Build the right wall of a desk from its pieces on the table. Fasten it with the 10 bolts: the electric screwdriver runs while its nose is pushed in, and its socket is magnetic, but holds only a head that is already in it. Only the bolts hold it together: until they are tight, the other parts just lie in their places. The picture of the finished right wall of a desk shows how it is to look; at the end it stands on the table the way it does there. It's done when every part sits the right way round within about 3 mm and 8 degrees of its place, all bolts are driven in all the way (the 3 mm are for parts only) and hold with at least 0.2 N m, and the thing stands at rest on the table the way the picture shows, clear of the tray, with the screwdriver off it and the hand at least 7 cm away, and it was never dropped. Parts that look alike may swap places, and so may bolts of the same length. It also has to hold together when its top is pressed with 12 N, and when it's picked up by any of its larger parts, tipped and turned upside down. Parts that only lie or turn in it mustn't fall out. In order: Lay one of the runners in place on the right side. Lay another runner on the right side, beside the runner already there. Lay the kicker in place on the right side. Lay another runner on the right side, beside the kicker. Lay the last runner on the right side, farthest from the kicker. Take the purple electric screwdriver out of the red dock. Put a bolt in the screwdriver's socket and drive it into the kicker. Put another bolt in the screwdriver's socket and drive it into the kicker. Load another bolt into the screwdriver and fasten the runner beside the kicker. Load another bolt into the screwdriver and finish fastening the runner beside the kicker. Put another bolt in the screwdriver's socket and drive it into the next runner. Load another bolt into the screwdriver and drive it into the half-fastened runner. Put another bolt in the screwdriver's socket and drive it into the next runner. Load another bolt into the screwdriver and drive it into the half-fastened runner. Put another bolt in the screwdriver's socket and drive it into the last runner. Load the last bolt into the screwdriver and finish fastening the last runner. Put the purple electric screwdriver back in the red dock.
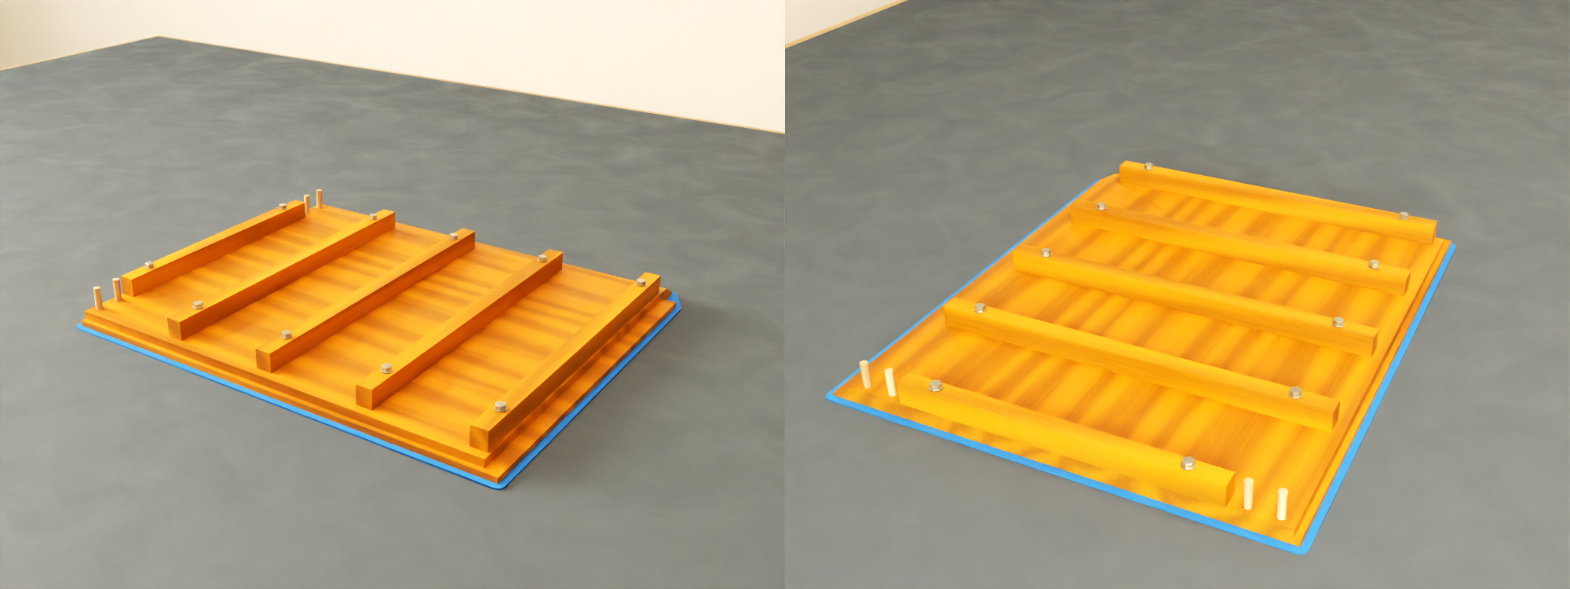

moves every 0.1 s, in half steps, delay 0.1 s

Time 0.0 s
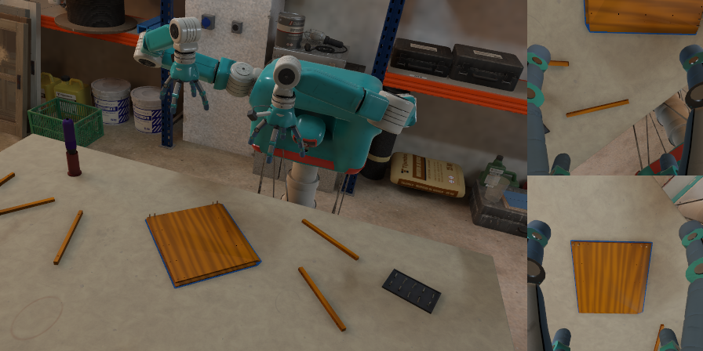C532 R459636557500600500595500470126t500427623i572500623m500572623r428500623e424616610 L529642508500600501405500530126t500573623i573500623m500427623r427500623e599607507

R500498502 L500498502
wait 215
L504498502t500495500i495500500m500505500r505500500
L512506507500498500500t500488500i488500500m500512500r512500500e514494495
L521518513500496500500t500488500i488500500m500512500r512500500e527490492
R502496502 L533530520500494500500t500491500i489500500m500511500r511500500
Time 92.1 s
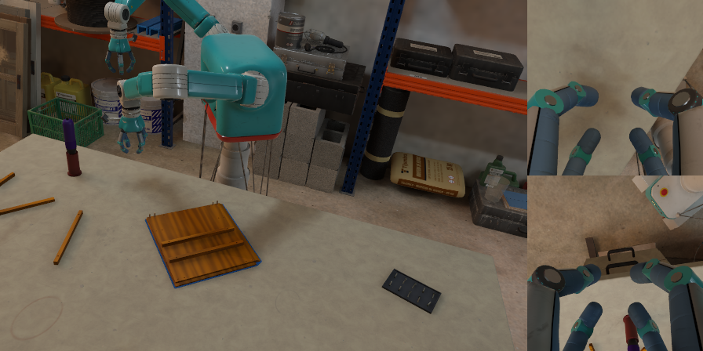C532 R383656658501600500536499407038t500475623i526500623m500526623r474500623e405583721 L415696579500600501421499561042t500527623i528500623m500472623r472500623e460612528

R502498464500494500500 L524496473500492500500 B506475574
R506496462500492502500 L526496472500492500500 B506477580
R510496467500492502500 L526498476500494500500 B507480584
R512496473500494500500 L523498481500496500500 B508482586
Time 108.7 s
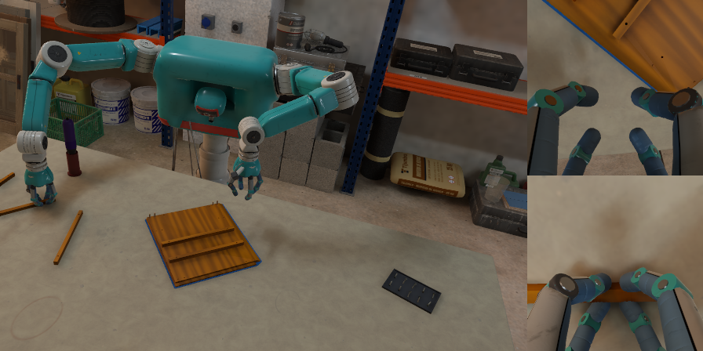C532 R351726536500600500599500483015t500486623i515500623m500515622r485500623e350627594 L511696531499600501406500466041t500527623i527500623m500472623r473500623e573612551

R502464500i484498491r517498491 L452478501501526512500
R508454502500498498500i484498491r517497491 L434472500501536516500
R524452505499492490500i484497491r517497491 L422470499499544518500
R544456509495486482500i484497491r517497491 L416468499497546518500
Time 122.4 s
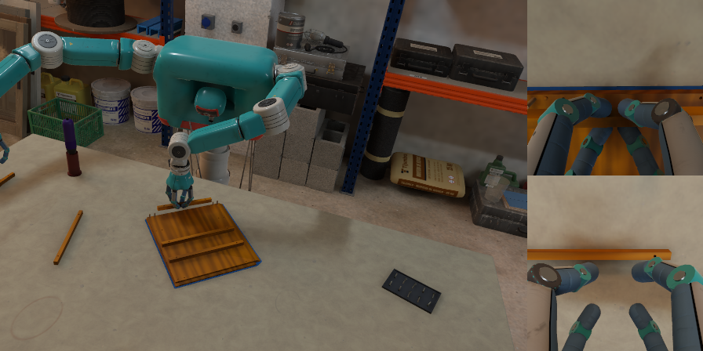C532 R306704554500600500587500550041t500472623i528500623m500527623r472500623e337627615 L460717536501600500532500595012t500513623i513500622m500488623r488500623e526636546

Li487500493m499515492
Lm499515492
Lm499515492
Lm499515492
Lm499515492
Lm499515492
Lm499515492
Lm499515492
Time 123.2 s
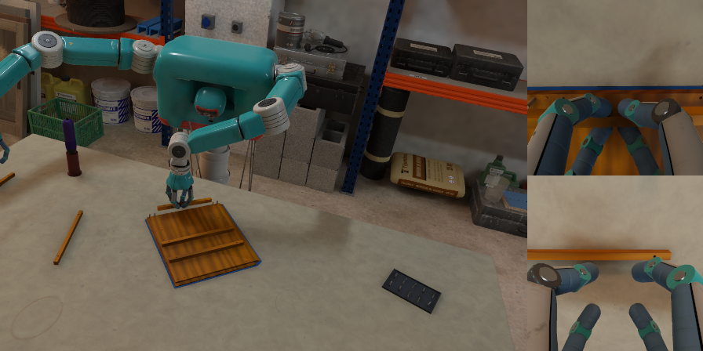C532 R306704554500600500587501550041t500472623i528500623m500527623r472500623e337627615 L460717536501600500532500595012t500513623i513500622m500488623r488500623e526636546

Lm499515492
Lm499515492
Lm499515492
Lm498515492
Lm498515492
Lm498515492
Lm498515492
Lm498515492
Lm498515492
Lm498515492
Lm498515492
Lm498515492r516500490
Lm498515492
Lm498515492
Lm498515492r516500491
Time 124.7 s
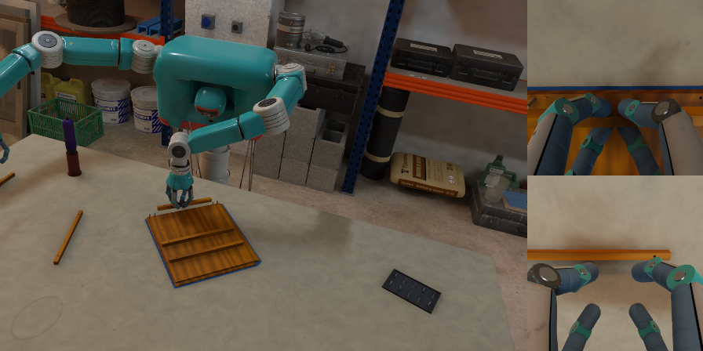C532 R306704554500600500587501550041t500472623i528500623m500527623r472500623e337627615 L460717536501600500532500595012t500513623i513500622m500488623r488500623e526636546

Lm498515492
Lm498515492
Lm498515492
Lm498515492
Lm498515492
Lm498515492
R500498500 Lm498515492
R500504500 L500500502m498515492
R500516500 L500506502500500498500m498515492
R500532500 L500510502500500496500m498515492
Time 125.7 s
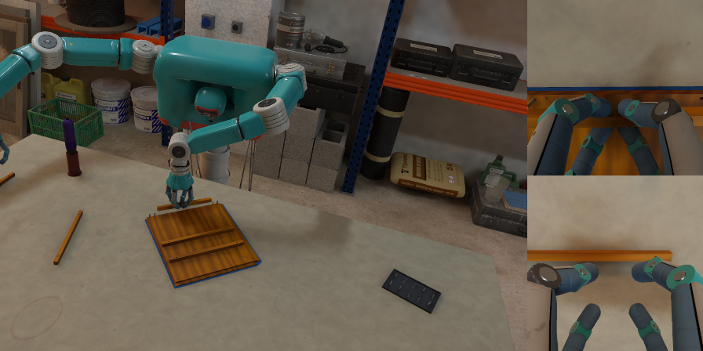C532 R306706554500600500587501550041t500472623i528500623m500527623r472500623e338628615 L460718536502600500532500595012t500513623i513500622m500488623r488500623e525636546

R500544498 L500512502m498515492
R500548498500500498500 L502514504500500498500m498515492
R502546498 L502512504m498515492
R500542500 L500508502m498515492
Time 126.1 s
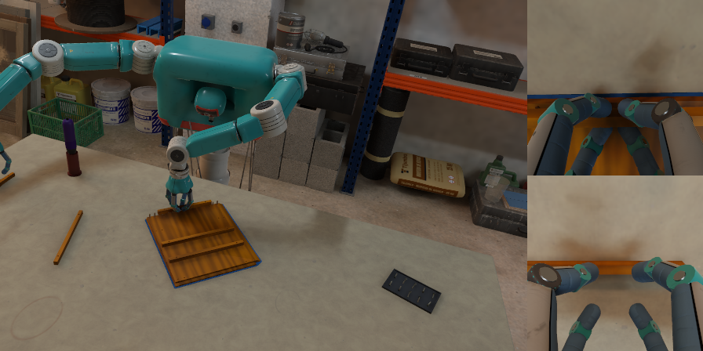C532 R306717553501600500587499550041t500472623i528500623m500527623r472500623e339635611 L460722537504600500532499595012t500513623i513500622m500488623r488500623e524638547

R500534502 L500504500m498515492
R500526502 L500502502m498515492
R500518502 L500502502m498515492
R502512502 L500500502m498515492
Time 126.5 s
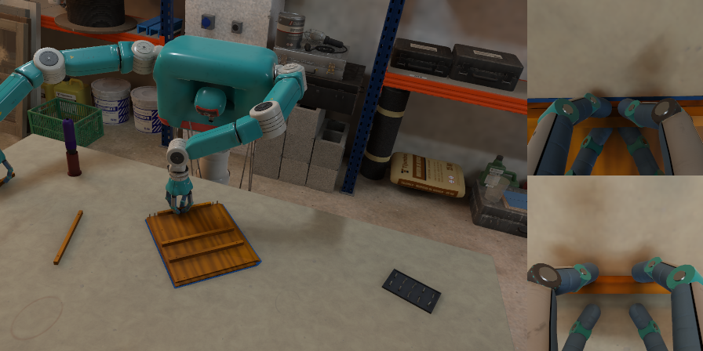C532 R306724553501600500587499550041t500472623i528500623m500527623r472500623e340640609 L460723537503600500532499595012t500513623i513500622m500488623r488500623e524639547

R500506502 L500498502500500498500m498515492
Lm498515492
Lm498515492
Rm500499500 Lm498515492
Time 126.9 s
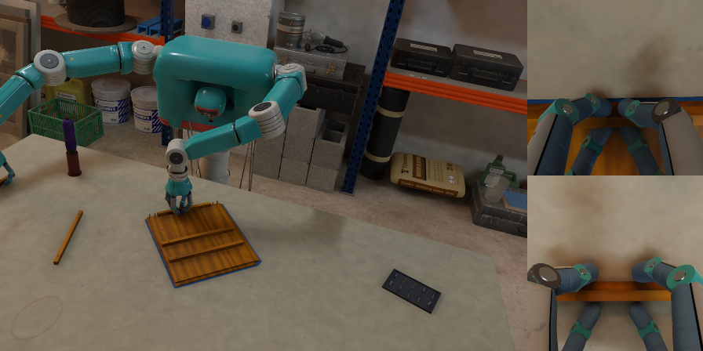C532 R306725553500600500587500550041t500472623i528500623m500527623r472500623e340641609 L460723537504600500532499595012t500513623i513500622m500488623r488500623e523640547

Rt500505500i496500500m500495500r505500500 Lm498515492
Lm498515492
Rt500505500i496500500m500495500 Lm498515492
Rt500505500i496500500m500495500r505500500 Lm498515492
Rt500505500i496500500m500495500r505500500 Lm498515492
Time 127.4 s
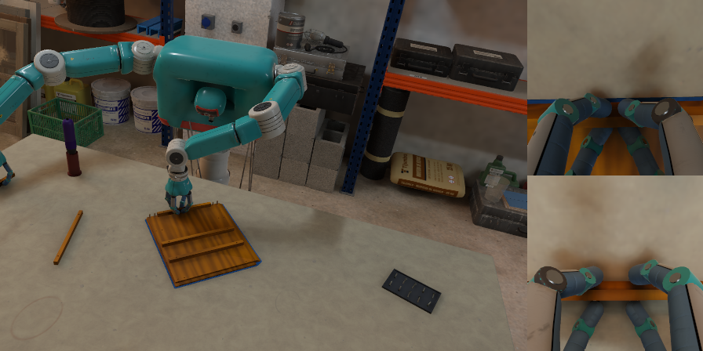C532 R306725553500600500587500550029t500479623i523500623m500522623r477500623e340640609 L460723537504600500532499595012t500513623i513500622m500488623r488500623e523640547

Rt500505500i496500500m500495500r505500500 Lm498515492
Rt500505500i496500500m500495500r505500500 Lm498515492
Rt500505500i496500500m500495500r505500500 Lm498515492
Rt500505500i496500500m500495500r505500500 Lm498515492
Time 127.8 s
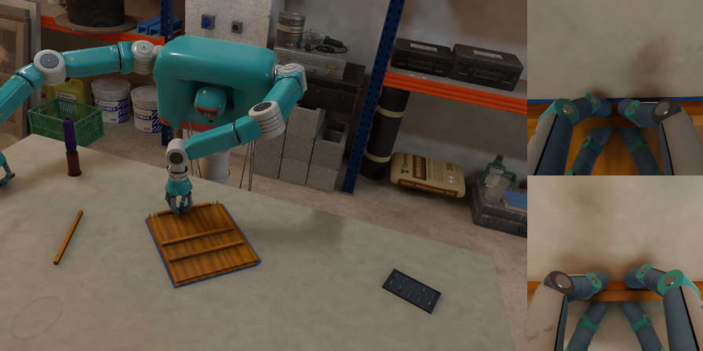C532 R306725553500600500587500550018t500485623i519500623m500516624r483500623e340640609 L460723537504600500532499595012t500513623i513500622m500488623r488500623e523640547

Rt500499500i495500500m500499500r505500500 Lm498515492
Ri495500500r500500499 Lm498515492
Rt500499499i495500500r500500499 Lm498515492
Rt500506498i496500498m500493497r506500497 Lm498515492
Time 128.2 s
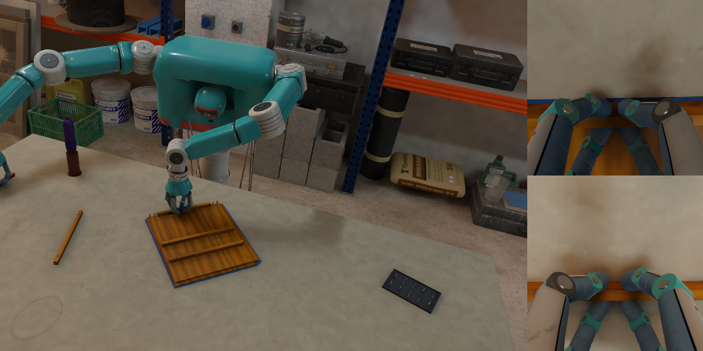C532 R306725553500600500587500550019t500484623i515500624m500516624r484500623e340640609 L460723537504600500532499595012t500513623i513500622m500488623r488500623e523640547

Rt500510496i490500494m500487494r513500495 Lm498515492
Rt500513494i485500490m500482490r518500491 Lm498515492
Ri485500491m500482490r517500491 Lm498515492
Rm500483491 Lm498515492
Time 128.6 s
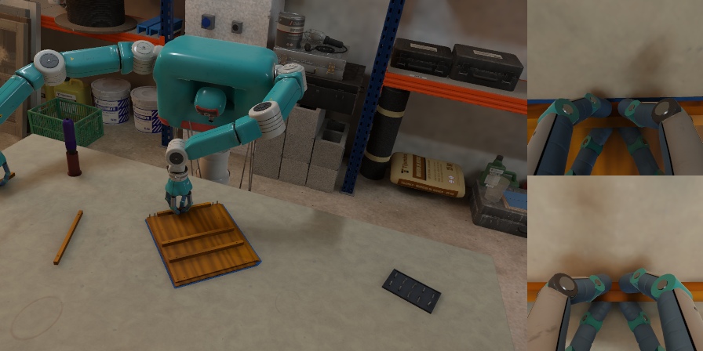C532 R306725553500600500587500550013t500487623i513500622m500513623r487500623e340640609 L460723537504600500532499595012t500513623i513500622m500488623r488500623e523640547

Lm498515492
Lm498515492
Lm498515492
Lm498515492
Ri486500493 Lm498515492
Lm498515492
Lm498515492
Rm501484491 Lm498515492
Rm501484491 Lm498515492
Rm501484491 Lm498515492
Rm501484491 Lm498515492
Ri487500493m501484491 Lm498515492
Rm501484491 Lm498515492
Rm501484491r517500491 Lm498515492
Rm501484491 Lm498515492
Rm501484491 Lm498515492
Rm501484491 Lm498515492
Rm501484491 Lm498515492
Rm501484491 Lm498515492
Rm502484491 Lm497515492
Rm502484491 Lm497515492
Rm502484491 Lm497515492
Rm502484491 Lm497515492
Rm502484491 Lm497515492
R500496502m502484491 Lt500491495i490500495m498511494r512500494
R500490502m502484491 Lt500497498i497500498m499504498r504500498
R500482500i488501494m502484491 Lt500501500i501500500m500499500r499500500
R502468500m502484491 Lt500502500i502500500m500498500r498500500
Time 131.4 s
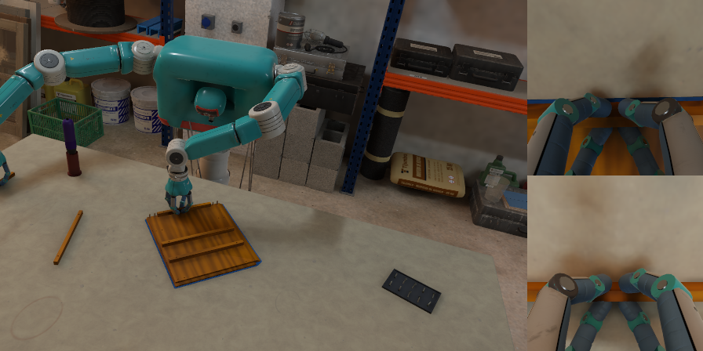C532 R306724553500600500587500550013t500487623i514500622m500513623r487500623e340640609 L460723537504600500532499595014t500514623i514500622m500487623r487500623e523639547

R508458498500496500500t501512494i488501494m502484491 L502496502t500503500i503500500m500497500r497500500
R526460496500488500500i488501494m502484491 L502482502t500504500i504500500m500496500r496500500
R547468491500480500500i488501494m502484491r517501490 L502464500t500511500i511500501m500489500r488500500
R571480484500470500500i488501494m503484491r517501490 L506450500t500509500r490500500
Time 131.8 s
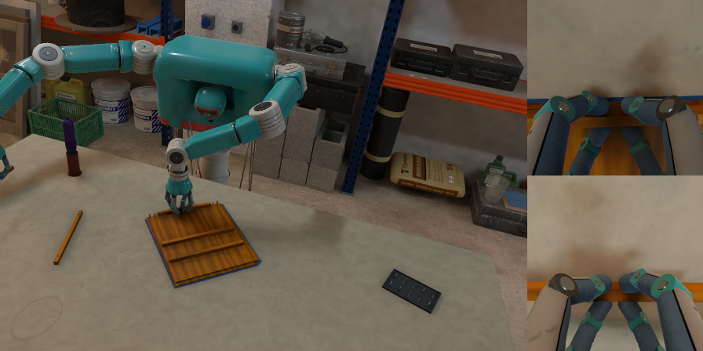C532 R310717552500600500584500555013t500487623i514500622m500513623r487500623e338633612 L460721537504600500532499595022t500518623i518500622m500483623r483500623e524637546

R589490481500464500500i488501494m503484491r517501490 L514444499i506500500m500493500r493500500
R597492480500460500500i488501494m503484491r517501490 L534448496t500501500i502500500
R600492478500458500500i488501494m503484491r517501490 L559456494500500502500
R600492478500458498500i488501494m503484491r517501490 L579466491
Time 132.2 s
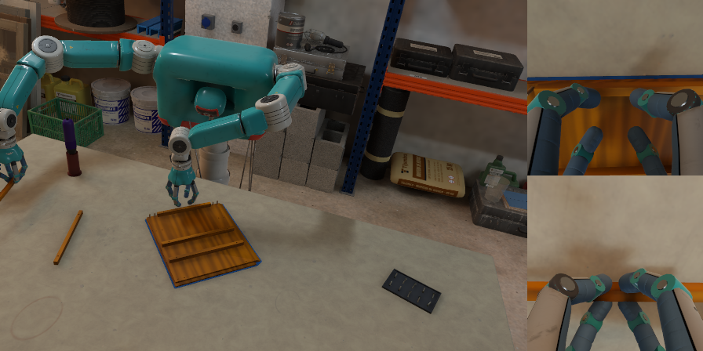C532 R329715548500600500566500576013t500487623i514500622m500513623r487500623e339629611 L465711536504600500532499595038t500526623i526500623m500475623r474500623e533630544

R599490480500460498500i488501494m503484491r517501490 L591472490
R599492482500460500500t501512493i488501494m503484491r517501490 L595476490
R597492482500458500500t501512493i488501494m503484491r517501490 L597476490
R595494482500458500500t501512493i488501494m503484491r517501490 L597476488e591472512
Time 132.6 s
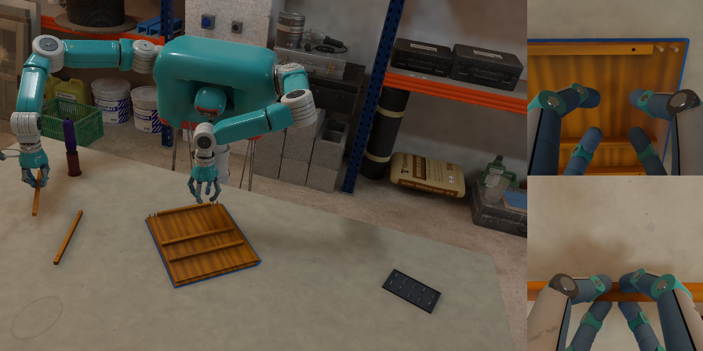C532 R350714543500600500539500592013t500487623i514500622m500513623r487500623e342628606 L485705534503600500532499595038t500525623i526500623m500474623r474500623e553624544

R597494480500460500500i488501494m503484491r517501490e524498461 L597476486502500502500
R600494478500460500500i488501494m503484491r517501490 L597474486
R602490476500458500500i488501494m503484491r517501490 L599472486
R602494478500458498500i488501494m503484491r517501490 L597474488500500500500
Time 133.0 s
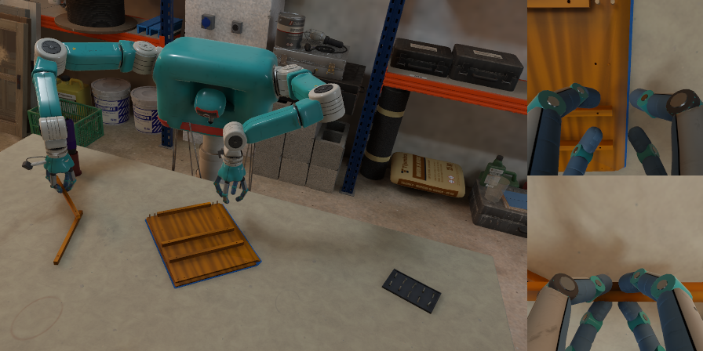C532 R372714538499600501509499600013t500487623i514500622m500513623r487500623e348628597 L506700531502600500532499595038t500525623i526500623m500474623r474500623e573619549

R598494478500460498500i488501494m503484491r517501490 L595476488e578480539
R596492478500460500500i488501494m503484491r517501490 L597478486
R598488478498458500500t501512493i488501494m503484491r517501490 L595476486500500500500
R595490480498458500500t501512493i488501494m503484491r517501490 L589476489
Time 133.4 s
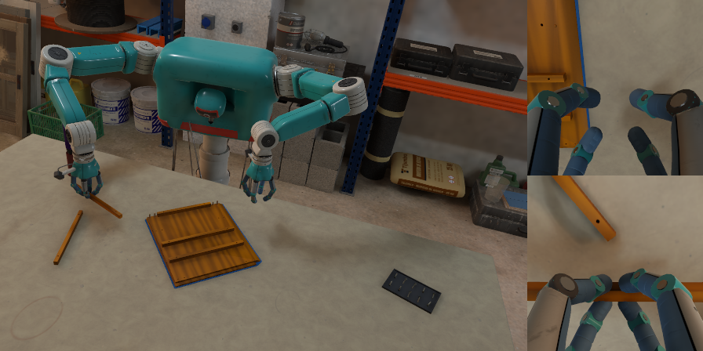C532 R393713533500600501478499598013t500487622i514500622m500513623r487500623e357630587 L527696527501600500532500595038t500525623i526500623m500474623r474500623e590616558

R595492480500460500500t501512493i488501494m503484491r517501490 L581476491500500502500
R597496482500460500500t501512493i488501494m503484491r517501490e563504454 L561482492
R599496482500458500500t501512493i488501494m503484491r517501490 L540488494
R597494480500460500500t501512493i488501494m504484491r517501490 L518492497
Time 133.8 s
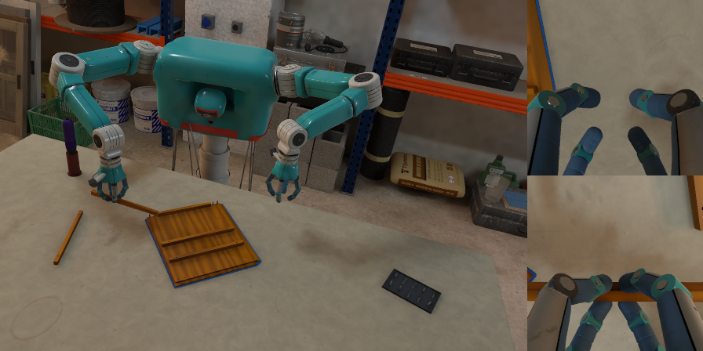C532 R414712529499600501449499586012t500487622i514500622m500513623r487500622e371631577 L542692525500600500532500595038t500525623i526500623m500474623r474500623e598614566

R595496480500460500500t501512493i488501494m504484491r517501490
R596492478498458498500t501512493i488501494m504484491r517501490
R595492480498458498500t501512493i488501494m504484491r517501490
R600492478500460500500t501512493i488501494m504484491r517501490
